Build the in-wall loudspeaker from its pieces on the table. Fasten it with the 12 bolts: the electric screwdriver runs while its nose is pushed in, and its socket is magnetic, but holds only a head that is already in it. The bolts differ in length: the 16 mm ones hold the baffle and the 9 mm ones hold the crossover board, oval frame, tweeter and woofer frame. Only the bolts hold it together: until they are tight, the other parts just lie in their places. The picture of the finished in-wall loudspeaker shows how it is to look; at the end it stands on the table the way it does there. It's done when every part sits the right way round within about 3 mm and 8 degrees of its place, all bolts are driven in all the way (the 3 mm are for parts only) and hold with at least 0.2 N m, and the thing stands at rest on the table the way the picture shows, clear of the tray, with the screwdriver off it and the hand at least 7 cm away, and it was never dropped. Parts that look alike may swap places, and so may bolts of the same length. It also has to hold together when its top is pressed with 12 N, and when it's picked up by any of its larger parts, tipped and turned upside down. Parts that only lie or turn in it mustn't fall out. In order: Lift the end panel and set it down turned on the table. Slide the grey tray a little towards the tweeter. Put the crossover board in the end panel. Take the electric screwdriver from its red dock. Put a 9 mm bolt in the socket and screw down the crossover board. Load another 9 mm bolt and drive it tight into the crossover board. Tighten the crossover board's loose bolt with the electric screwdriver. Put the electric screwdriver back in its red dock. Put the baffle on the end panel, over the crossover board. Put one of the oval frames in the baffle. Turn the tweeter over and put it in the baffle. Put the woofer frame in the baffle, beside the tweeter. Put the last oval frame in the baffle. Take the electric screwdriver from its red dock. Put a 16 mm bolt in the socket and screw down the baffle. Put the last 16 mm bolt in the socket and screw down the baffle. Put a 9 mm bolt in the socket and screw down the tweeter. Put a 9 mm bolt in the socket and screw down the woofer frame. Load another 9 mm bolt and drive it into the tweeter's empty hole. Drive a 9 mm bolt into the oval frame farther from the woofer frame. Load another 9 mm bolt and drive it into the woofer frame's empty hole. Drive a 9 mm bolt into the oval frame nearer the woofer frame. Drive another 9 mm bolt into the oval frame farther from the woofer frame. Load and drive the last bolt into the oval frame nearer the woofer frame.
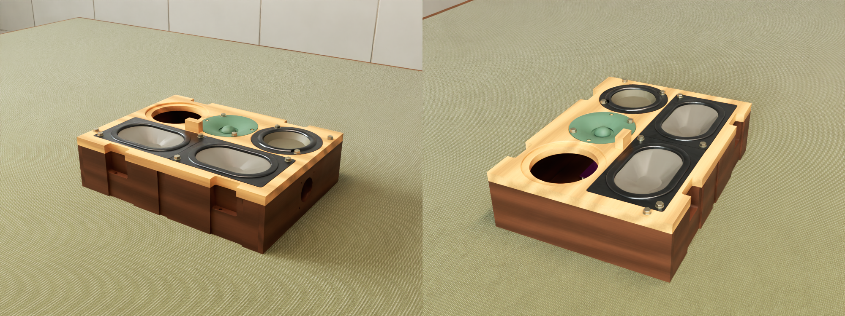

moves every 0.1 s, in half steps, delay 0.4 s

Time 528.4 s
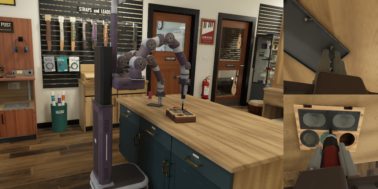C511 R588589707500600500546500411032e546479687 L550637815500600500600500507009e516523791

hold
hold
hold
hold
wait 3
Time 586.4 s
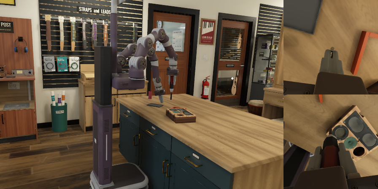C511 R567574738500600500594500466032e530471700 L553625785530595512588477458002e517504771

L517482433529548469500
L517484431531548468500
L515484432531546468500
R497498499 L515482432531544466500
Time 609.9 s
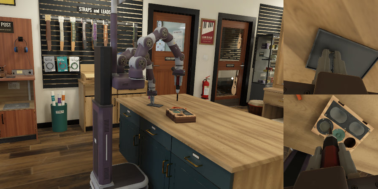C511 R578573722501600500586499449032e533469692 L531637822506600498595493469010e505517801

L503496497493438498503
L506496498493438498503
L506496498492440496497
L503498497490440497500
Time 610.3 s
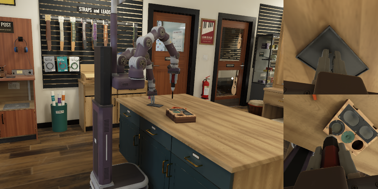C511 R569570733500600500591500458032e529468696 L532637822510599498598490519010e504517801

L504498499490440497500
L505498496491442499500
L506498498491444499500
L503498497491452499500
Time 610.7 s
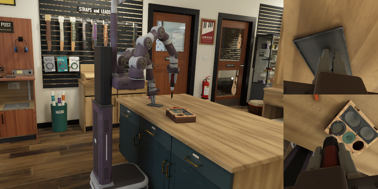C511 R568570734500600500591500458032e528468696 L533637822513599497579492560010e504517802

L501498497493462498503
L501496497496472499503
L502496499497480499497
L499498498
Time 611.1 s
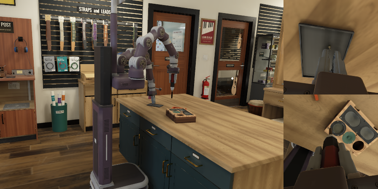C511 R568570734500600500591500458032e528468696 L534637822515599496551495586010e504517802

hold
L499498498500500500500
hold
hold
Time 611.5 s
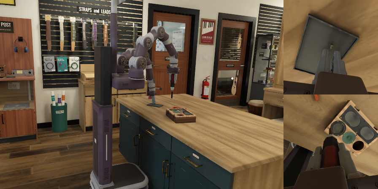C511 R568570734500600500591500458032e528468696 L535636822517598496526500597010e504517803

L497498497500500500503
L497498497500500500503
L499498498500500500497
L499496498
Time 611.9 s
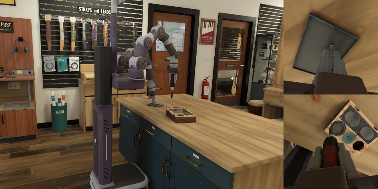C511 R568570734500600500591500458032e528468696 L535637822517598496524500597010e504517803

hold
hold
hold
hold
